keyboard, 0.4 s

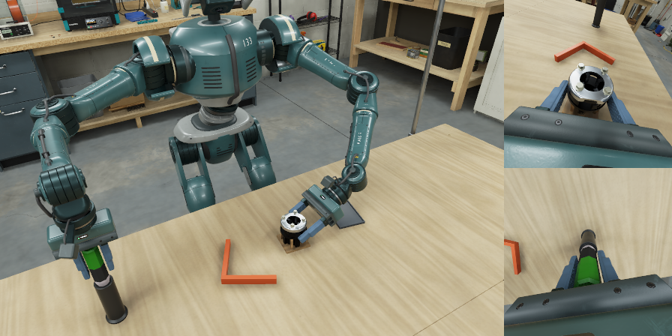R -338 565 502, 0 100 0, -90 0 -44, 36. L 80 674 711, -79 45 -41, -46 0 89, 69. Base. Camera 721, -3 56 83, 100 5 0

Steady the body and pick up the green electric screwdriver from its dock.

R> r1 x26 L> x14
